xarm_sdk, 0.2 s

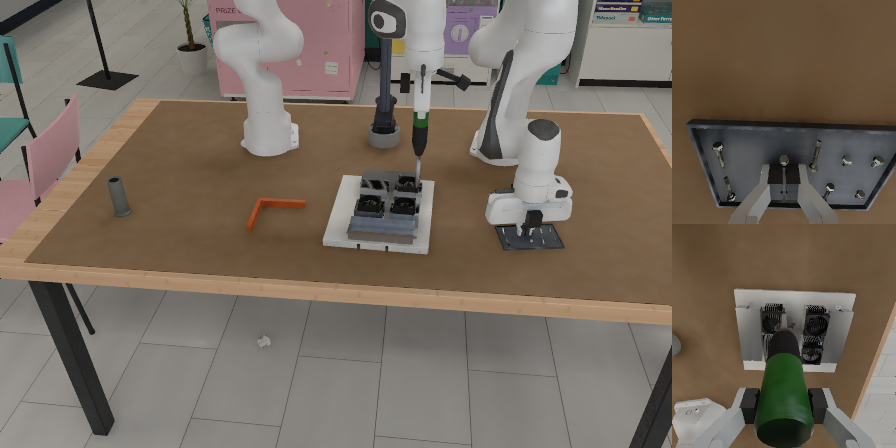R 384 113 298, 0 1 -100, 100 -1 0, 37. L 470 382 18, 0 0 -100, -19 98 0, 2. Camera 1746 107 939, -80 -12 -59, -13 99 -3
right.set_servo_cartesian([384.0, 112.9, 298.4, -179.8, -0.8, 89.7])
right.set_gripper_position(392)
left.set_servo_cartesian([470.0, 382.2, 18.1, -179.8, 0.2, -168.9])
left.set_gripper_position(23)

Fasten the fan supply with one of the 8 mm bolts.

right.set_servo_cartesian([383.4, 113.2, 299.2, -179.6, -0.9, 89.8])
right.set_gripper_position(290)
left.set_servo_cartesian([469.8, 381.3, 33.7, -179.6, 0.1, -168.9])
left.set_gripper_position(41)
